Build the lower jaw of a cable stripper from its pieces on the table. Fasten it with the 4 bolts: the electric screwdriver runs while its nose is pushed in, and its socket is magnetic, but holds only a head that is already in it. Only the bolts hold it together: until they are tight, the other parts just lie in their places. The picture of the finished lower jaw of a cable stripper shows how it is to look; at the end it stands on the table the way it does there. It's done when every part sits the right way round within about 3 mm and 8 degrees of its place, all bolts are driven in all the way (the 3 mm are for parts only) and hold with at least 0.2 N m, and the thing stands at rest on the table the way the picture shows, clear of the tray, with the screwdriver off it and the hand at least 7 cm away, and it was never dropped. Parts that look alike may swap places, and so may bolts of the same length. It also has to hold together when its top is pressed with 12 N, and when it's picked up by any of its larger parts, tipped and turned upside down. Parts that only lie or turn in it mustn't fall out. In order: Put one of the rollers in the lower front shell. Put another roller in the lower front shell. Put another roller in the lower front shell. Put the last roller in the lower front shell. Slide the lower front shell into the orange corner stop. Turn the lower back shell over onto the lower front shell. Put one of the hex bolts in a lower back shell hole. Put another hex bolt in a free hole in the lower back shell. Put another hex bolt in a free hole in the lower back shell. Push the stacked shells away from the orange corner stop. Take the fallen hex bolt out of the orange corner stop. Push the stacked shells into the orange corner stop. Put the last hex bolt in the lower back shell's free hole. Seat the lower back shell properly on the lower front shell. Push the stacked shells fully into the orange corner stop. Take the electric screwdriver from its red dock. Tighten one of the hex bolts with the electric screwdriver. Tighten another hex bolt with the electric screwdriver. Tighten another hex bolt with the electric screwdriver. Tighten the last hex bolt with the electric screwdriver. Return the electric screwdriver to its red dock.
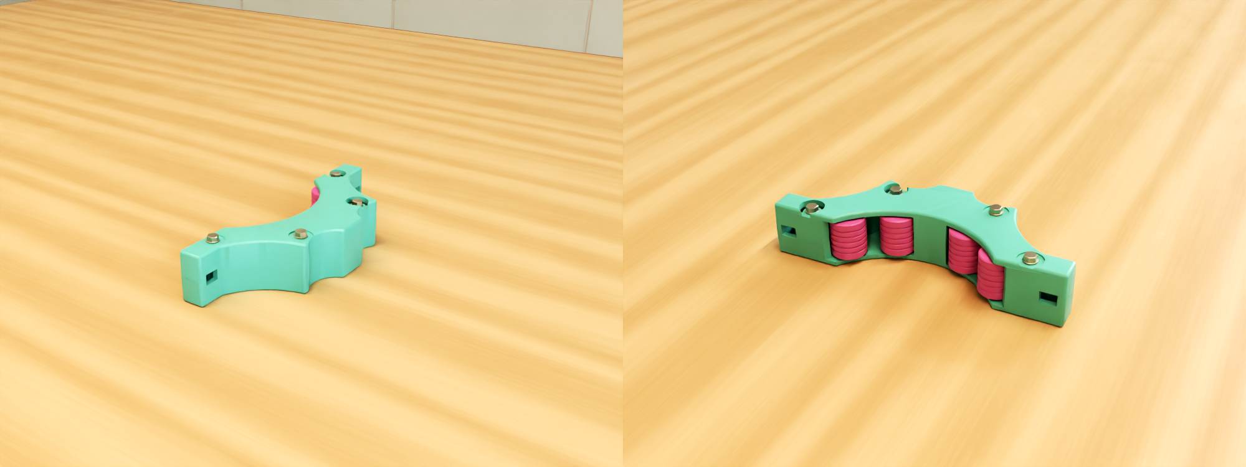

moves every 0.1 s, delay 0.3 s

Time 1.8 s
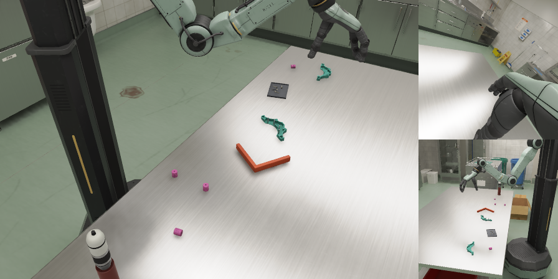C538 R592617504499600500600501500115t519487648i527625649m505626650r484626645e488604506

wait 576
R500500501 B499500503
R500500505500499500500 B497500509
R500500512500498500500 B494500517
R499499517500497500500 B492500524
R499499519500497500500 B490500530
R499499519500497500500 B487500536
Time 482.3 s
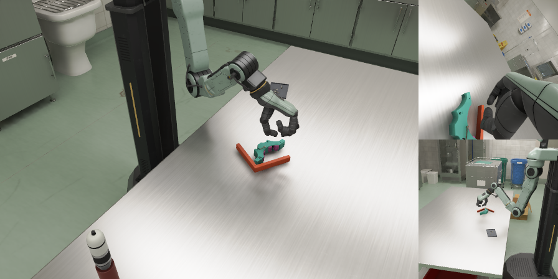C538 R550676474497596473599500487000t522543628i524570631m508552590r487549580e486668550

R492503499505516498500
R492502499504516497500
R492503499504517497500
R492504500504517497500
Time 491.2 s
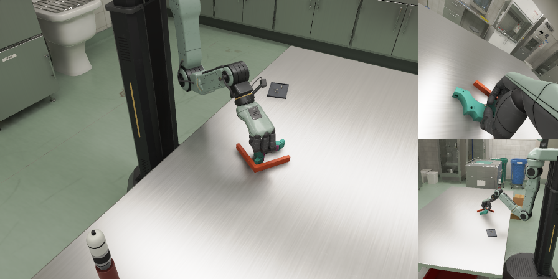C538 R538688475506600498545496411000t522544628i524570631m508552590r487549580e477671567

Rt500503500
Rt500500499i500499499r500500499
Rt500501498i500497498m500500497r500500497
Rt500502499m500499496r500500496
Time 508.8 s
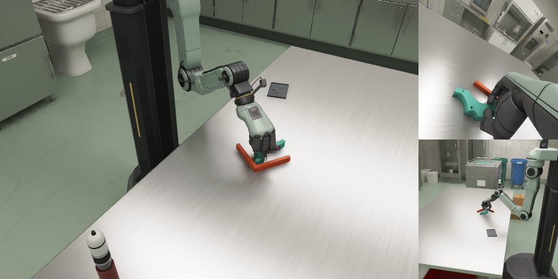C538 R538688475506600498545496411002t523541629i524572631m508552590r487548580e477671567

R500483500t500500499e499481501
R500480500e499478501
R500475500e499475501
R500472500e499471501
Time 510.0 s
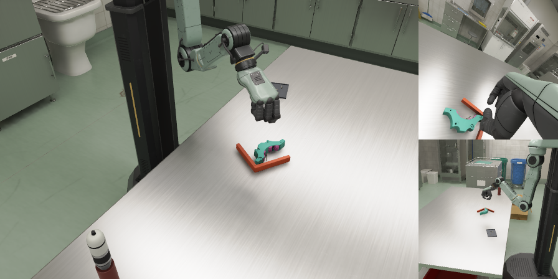C538 R538654475507600497545494411002t523541628i524572631m508552590r487548580e479646564

R500466499e490422517
R500469499e488420520
R501472499e487419522
R501474498e487419523
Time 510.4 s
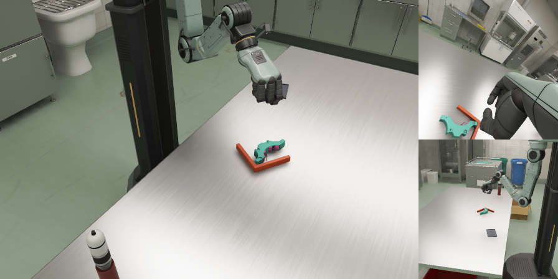C538 R538638475507600496545493411002t523541628i524572631m508552590r487548580e481635561

R501478498e486421524
R501482499e486425525
R501487499e486431524
R501491499e487438523
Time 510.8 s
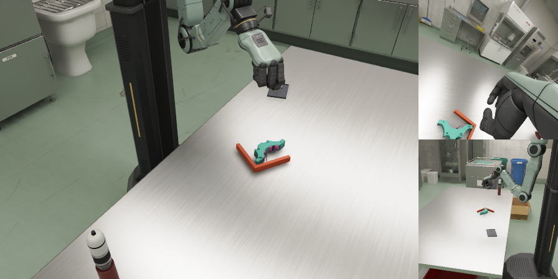C538 R538628475507600496545493411002t523541628i524572631m508552590r487548580e481625561

Re488448521
Re490457518
Re492467513
Re494476510
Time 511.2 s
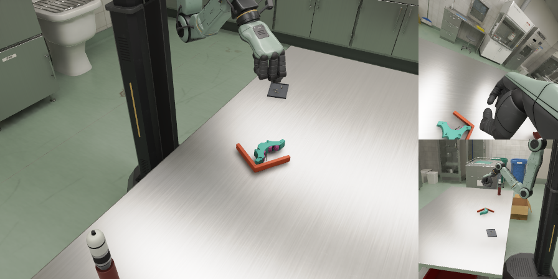C538 R538624475507600497545494411002t523541628i524572631m508552590r487548580e479616563

hold
hold
hold
R501500503500502500500
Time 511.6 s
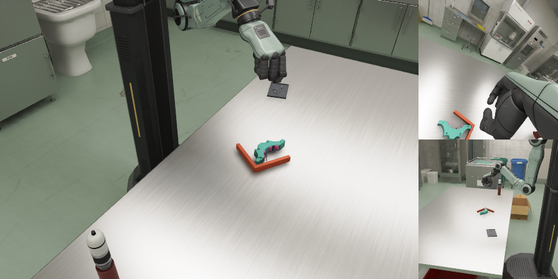C538 R538624475506600498546496411002t523541628i524572631m508552590r487548580e477607567

R502504508500504500500
R504510517500507499500i500499500
R508517528500510499500t500503499i500496499m500500499r500500499
R510523535501513499500t500507497i501493497m500500496r500500496
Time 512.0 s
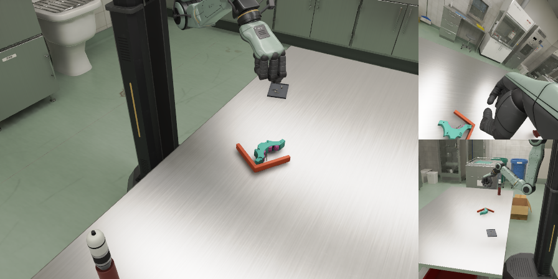C538 R539625476506600498543496410002t523541628i524572631m508552590r487548580e477608568

R510526539501516498500t501509496i502492496
R510526540501516498500t500499501i500502501m500500502r500500502
R511525539500515498500i499505503m500500503
R510524539501515498500m500500503
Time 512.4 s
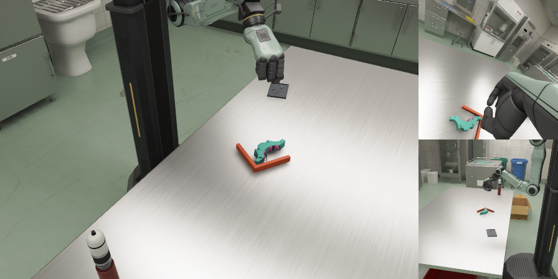C538 R543634491507600497524496403000t523547626i525565628m508552586r487548576e469608578

R510524539501515498500
R510525539501515498500
R511526539501516498500
R512527540502516499500
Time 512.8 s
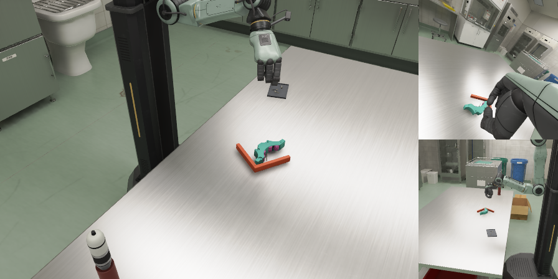C538 R547645508509599495500495400000t523543628i524570631m508552590r487548580e461607579

R513527542502516499500
R513527543502517498500
R513527544502517498500
R512528544502517499500
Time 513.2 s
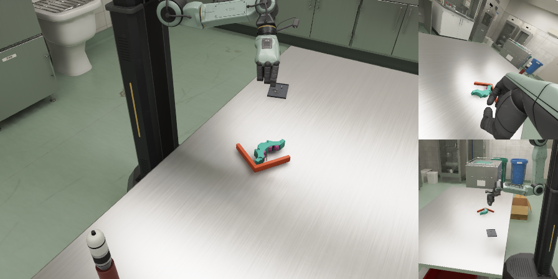C538 R552657526510599492476495403000t523543628i524570631m508552590r487548580e464608575

R512528544501517499500
R513528543501517499500
R514528544502517499500
R515527544502517499500
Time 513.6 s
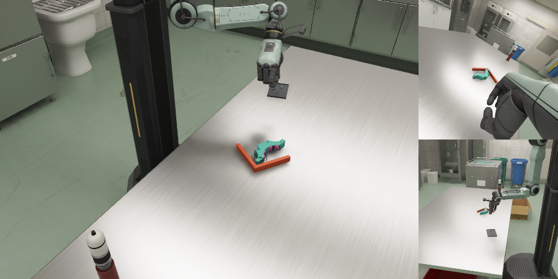C538 R557669545511599488451495413000t523543628i524570631m508552590r487548580e476608573

R513525543502517499500
R511524540502516499500
R509523534502513499500
R508520526502510500500
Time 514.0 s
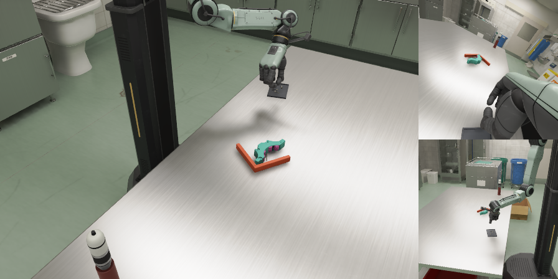C538 R562681564510598484431495428000t523543628i524570631m508552590r487548580e494606578

R505515516502506500500
R503509508502503500500
R500504502
hold
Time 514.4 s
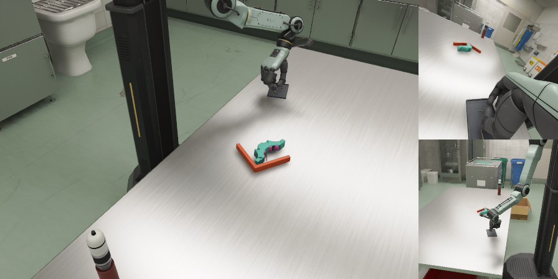C538 R565690575509598482421496439000t523543628i524570631m508552590r487548580e507602584

R500500500
hold
hold
hold
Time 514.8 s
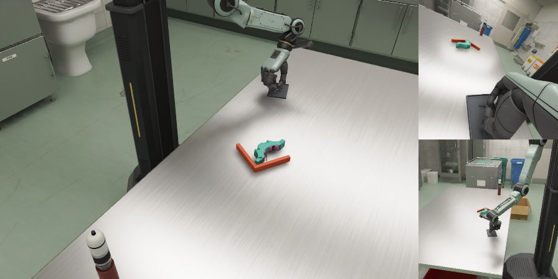C538 R565691576509598483420497440000t523543628i524570631m508552590r487548580e508602584

hold
hold
hold
hold
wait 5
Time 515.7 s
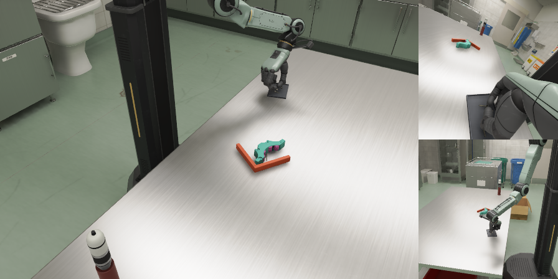C538 R565691576508598483420497440000t523543628i524570631m508552590r487548580e508602584

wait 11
R501500499
R501501497
R501501495500499500500
R501501494
R500503495501499499500
R500504497
R500505498
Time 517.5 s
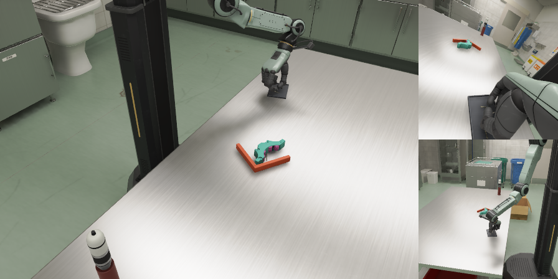C538 R566692574509598484420497439000t523543628i524570631m508552590r487548580e508602584

R500504499
R500503500
hold
hold
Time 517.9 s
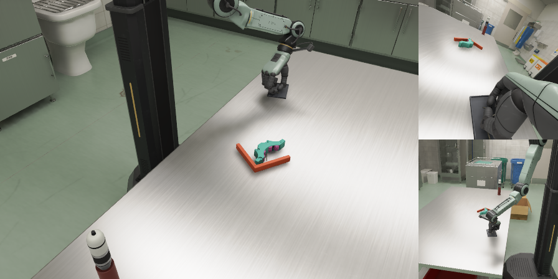C538 R566694573509598484421498439000t523543628i524570631m508552590r487548580e508602583

hold
hold
hold
hold
Rt500501501i500499500
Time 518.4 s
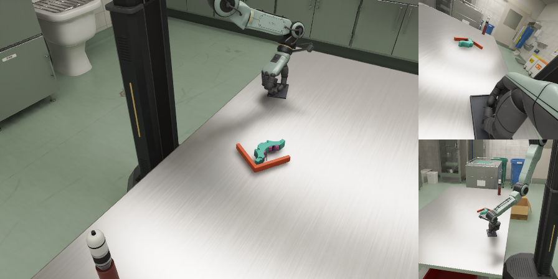C538 R566694573510598484421498439000t523543628i524570631m508552590r487548580e508602583

R500501500t499504501i500496500
Rt500505500i501495500
R500501500t500505500i501495500
Rt500504500i500496500
Rt500501499i500498499m500500499r500500499
Rt500502498i500497498m500500496r500500496
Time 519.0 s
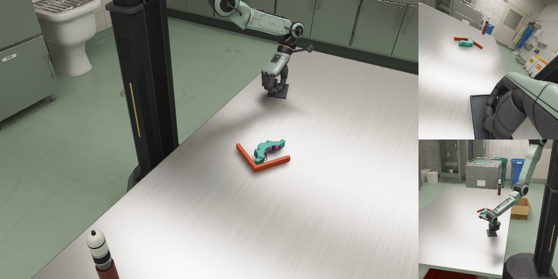C538 R566694573509598484421498439000t522548629i525565631m508552590r487548580e508602583

hold
Rm500500496r500500496
Rm500500496r500500497
Rm500500496r500500497
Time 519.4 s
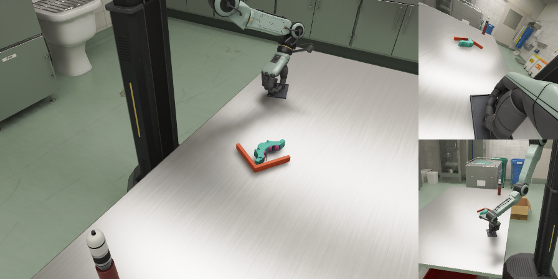C538 R566694573509598484421498439000t522548628i525564631m508552586r487548577e508602583

Rm500500497r500501497
Rm500501498
Rr500501499
Rm500500499
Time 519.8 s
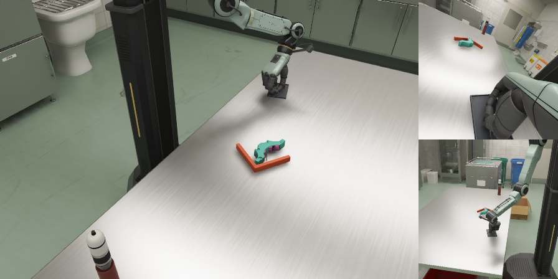C538 R566694573509598484421498439000t522548628i525564631m508552582r487549573e508602583

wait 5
R500497499t500502499i500498499
R500493497500499501500m500500501r500500501
R500486490501496502500t500501500i500499500m500500502r500500502
R500479481503493502500m500500503
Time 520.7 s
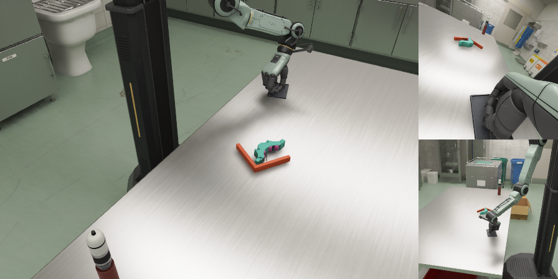C538 R566694573510598484421498439000t522548628i525564631m508553580r487550572e508602583

R498474472505489504500m500500503r500500502
R498471464505486505500m500500503r500499502
R499469461505484506500
R500468460504484507500r500500502
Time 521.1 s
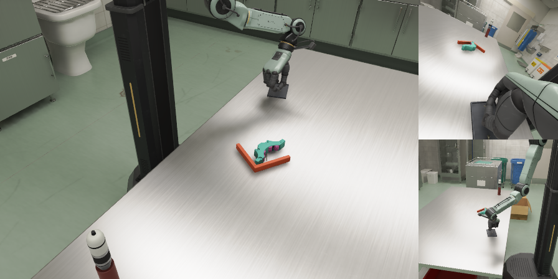C538 R566687567508599489426498433000t522548629i525564631m508553583r487550573e501604579

R500469460504484507500m500500501
R500469460504484507500r500500501
R501469460503484507500
R501469460502483508500m500500501
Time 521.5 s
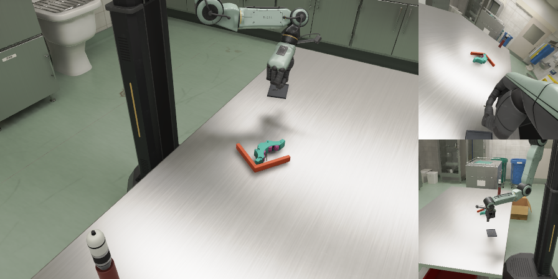C538 R565675553501600498442499419000t522548629i525564631m508553585r487549575e494606575

R500469461502483508500
R500469462502484508500
R500469462501484508500
R501468461500484509500
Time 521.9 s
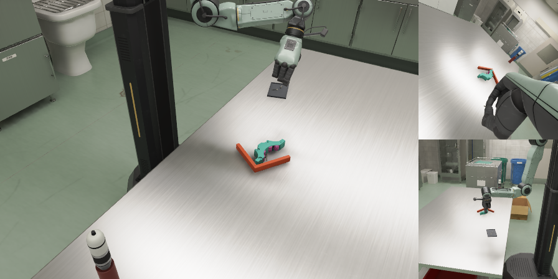C538 R565659533488599504467500406000t522548629i525564631m508552586r487549577e492606571

R501469463500485508500
R501473468500486507500
R500481477499490505500
R500488485499494503500
